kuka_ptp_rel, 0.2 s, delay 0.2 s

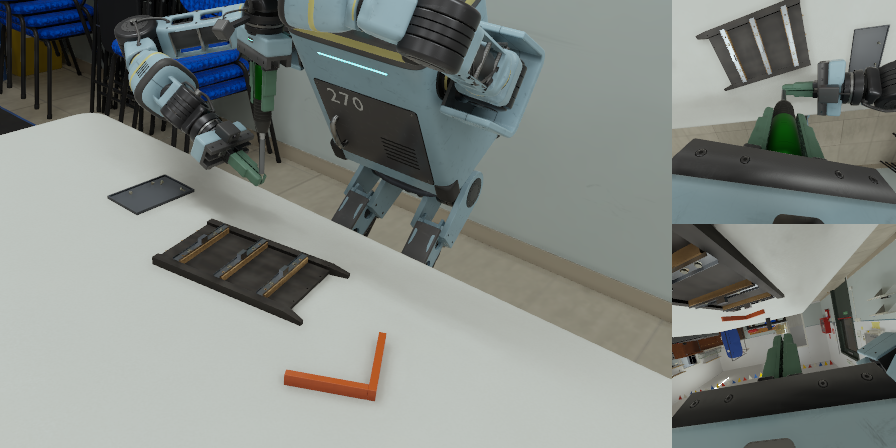R joints 103 53 -91 124 -61 23 -52, 404 -23 880, -2 93 -37, -100 -2 0, 2. L joints 147 12 -88 100 116 -93 70, 407 -13 1034, 0 0 -100, -33 -94 0, 31. Torso joints 340. Base. Camera 1242 784 1461, -70 -51 -50, -63 77 8

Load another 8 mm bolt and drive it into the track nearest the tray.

R: GRIP(0.0)
L: PTP_REL {A1 -0.26, A2 0.19, A3 -0.16, A4 0.38, A5 -0.28, A6 0.22, A7 0.09}
L: GRIP(0.0)
